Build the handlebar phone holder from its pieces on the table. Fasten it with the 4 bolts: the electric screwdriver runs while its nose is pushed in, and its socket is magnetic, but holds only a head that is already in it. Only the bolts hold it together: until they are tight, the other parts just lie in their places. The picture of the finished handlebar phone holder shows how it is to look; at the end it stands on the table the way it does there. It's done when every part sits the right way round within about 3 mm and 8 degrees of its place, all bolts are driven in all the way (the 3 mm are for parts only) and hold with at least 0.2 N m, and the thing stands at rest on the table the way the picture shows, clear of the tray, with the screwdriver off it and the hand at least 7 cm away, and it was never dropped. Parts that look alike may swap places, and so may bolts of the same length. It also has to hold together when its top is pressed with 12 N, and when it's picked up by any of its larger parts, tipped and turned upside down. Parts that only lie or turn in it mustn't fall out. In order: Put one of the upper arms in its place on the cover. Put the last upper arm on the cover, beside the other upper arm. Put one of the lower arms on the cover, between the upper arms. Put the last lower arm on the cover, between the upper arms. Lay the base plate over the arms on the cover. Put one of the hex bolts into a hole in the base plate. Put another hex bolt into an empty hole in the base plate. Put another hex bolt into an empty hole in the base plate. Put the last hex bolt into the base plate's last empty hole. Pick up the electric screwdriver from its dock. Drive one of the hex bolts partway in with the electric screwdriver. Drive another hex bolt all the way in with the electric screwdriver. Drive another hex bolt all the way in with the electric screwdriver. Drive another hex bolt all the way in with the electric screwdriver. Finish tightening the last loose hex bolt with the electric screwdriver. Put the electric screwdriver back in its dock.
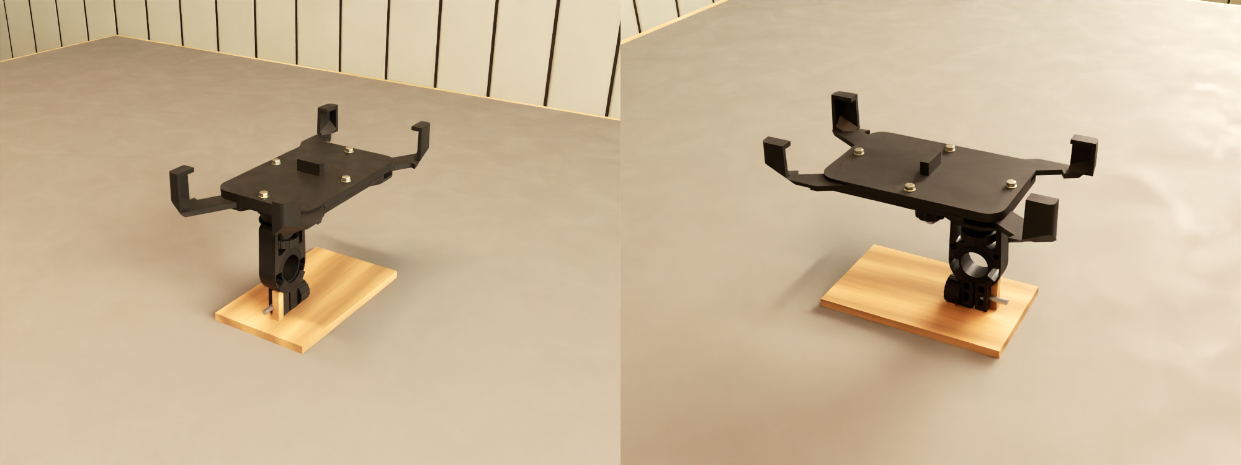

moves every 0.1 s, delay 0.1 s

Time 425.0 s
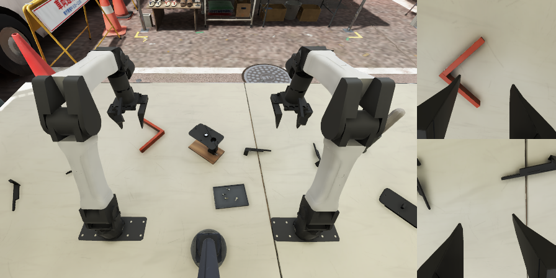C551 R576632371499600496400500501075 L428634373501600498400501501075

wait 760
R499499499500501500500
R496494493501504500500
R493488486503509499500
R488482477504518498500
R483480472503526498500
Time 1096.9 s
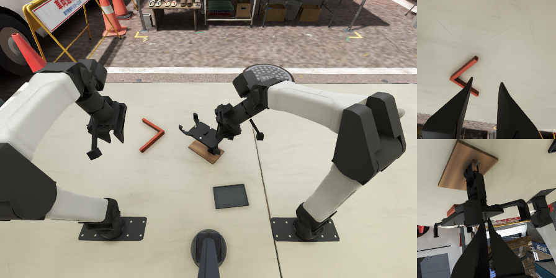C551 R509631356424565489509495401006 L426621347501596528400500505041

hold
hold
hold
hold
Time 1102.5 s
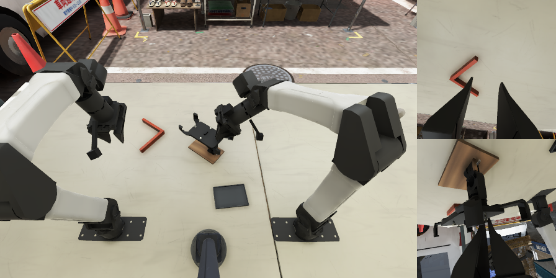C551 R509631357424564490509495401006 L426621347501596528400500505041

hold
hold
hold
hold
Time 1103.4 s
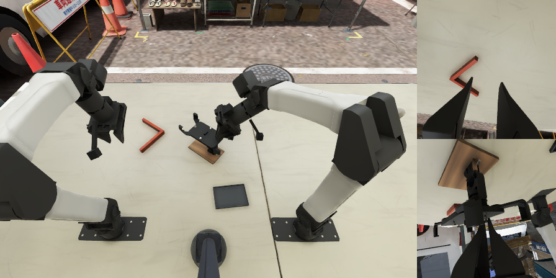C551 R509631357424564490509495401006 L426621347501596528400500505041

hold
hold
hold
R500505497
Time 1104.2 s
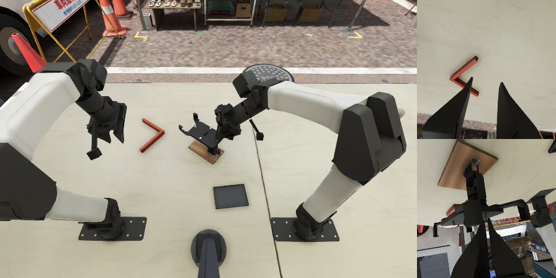C551 R509631356424565489510495401006 L426621347501596528400500505041

R500500499
R500500499
R500500498500499499500
hold
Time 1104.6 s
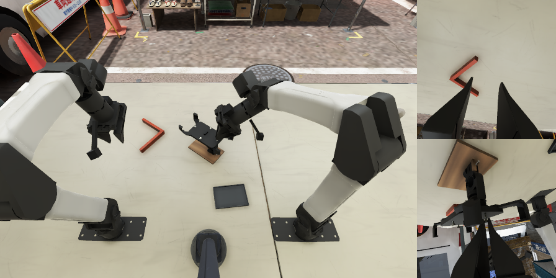C551 R509631356425565489510495401006 L426621347501596528400500505041

R501501499500500499500
R501503500
R500504500
R499504498
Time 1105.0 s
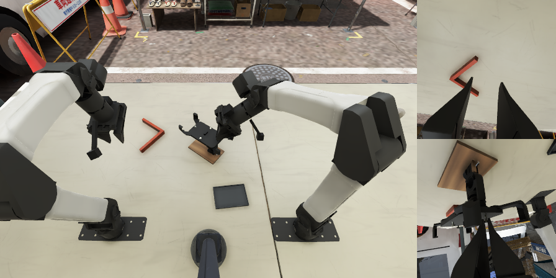C551 R510631356425565489510495401006 L426621347501596528400500505041

R499504499
R500504500
R500503500
hold
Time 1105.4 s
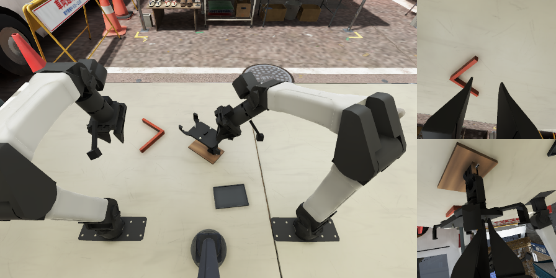C551 R509632356425565489510495401006 L426621347501596528400500505041

hold
hold
hold
hold
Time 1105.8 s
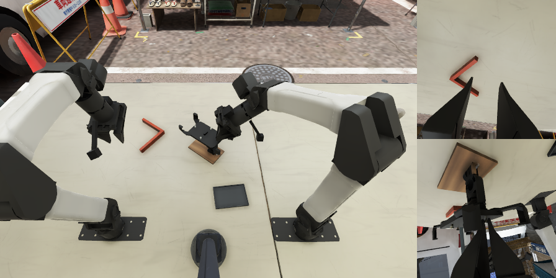C551 R509632356425565489510495401006 L426621347501596528400500505041

hold
hold
hold
hold
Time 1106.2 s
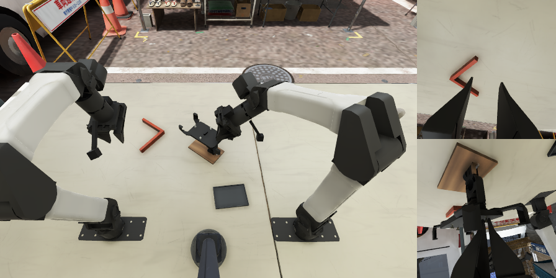C551 R509632356425565489510495401006 L426621347501596528400500505041

hold
hold
hold
hold
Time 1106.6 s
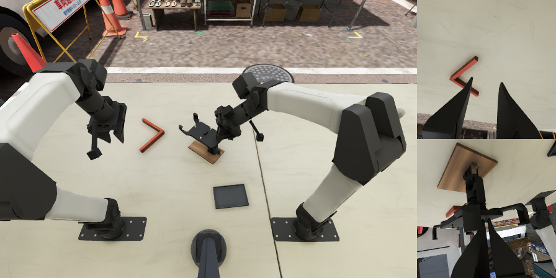C551 R509632356425565489510495401006 L426621347501596528400500505041

hold
hold
hold
hold
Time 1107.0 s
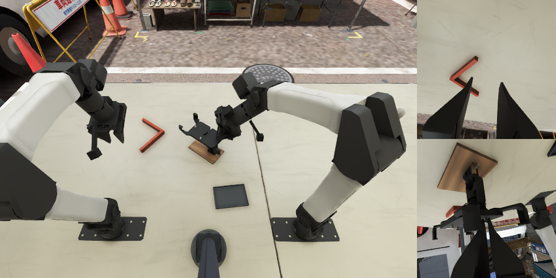C551 R509632356425565489510495401006 L426621347501596528400500505041

hold
hold
hold
hold
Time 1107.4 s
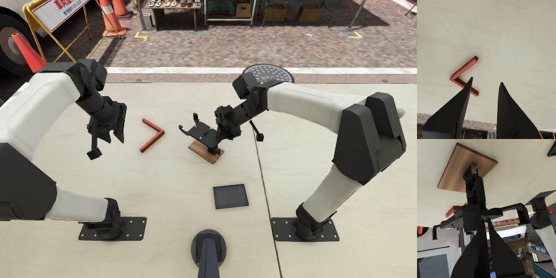C551 R509632356425565489510495401006 L426621347501596528400500505041

hold
hold
hold
hold
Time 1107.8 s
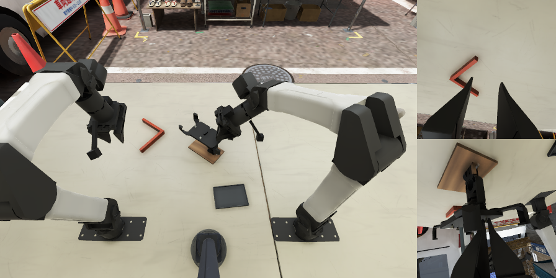C551 R509632356425565489510495401006 L426621347501596528400500505041

hold
hold
hold
hold
